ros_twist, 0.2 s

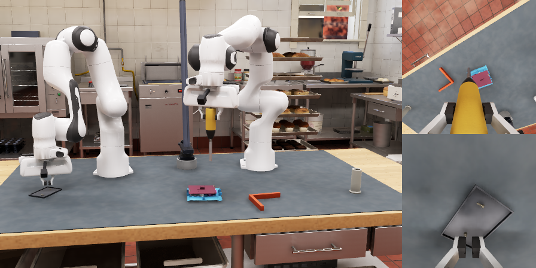R 301 -617 46, -1 0 -100, 8 -100 0, 8. L 591 14 356, 4 -2 -100, -50 -87 0, 37. Camera 2123 -259 612, -97 15 -20, 15 99 0

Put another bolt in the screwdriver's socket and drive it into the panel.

right_twist: {linear: {x: -0.003, y: 0.001, z: 0.000}, angular: {x: 0.00, y: 0.00, z: 0.00}}
right_gripper: {position: 0.009}
left_twist: {linear: {x: 0.000, y: 0.001, z: 0.000}, angular: {x: 0.00, y: 0.00, z: 0.00}}
left_gripper: {position: 0.027}
